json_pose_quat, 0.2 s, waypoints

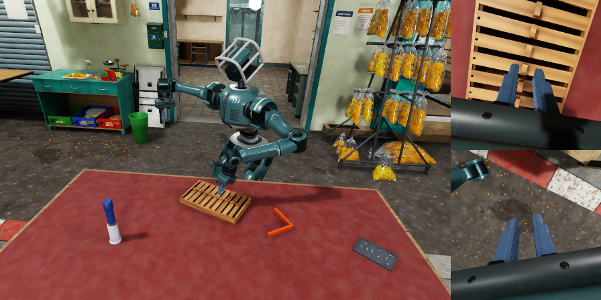R 400 -250 1035, 0 0 -100, 99 -13 0, 20. L 441 322 848, 10 -26 -96, -93 -36 0, 21. Base. Camera 1135 1116 1625, -59 -66 -47, -75 66 3
{"right": {"position": [0.400, -0.250, 1.035], "rotation": [0.001, 0.752, 0.659, -0.001], "gripper": 0.020}, "left": {"position": [0.441, 0.322, 0.848], "rotation": [0.078, 0.816, -0.561, 0.115], "gripper": 0.021}, "base": [0.000, 0.000, 0.000]}

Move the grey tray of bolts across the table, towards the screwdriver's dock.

{"left": {"position": [0.441, 0.322, 0.858], "rotation": [0.078, 0.816, -0.561, 0.114]}}
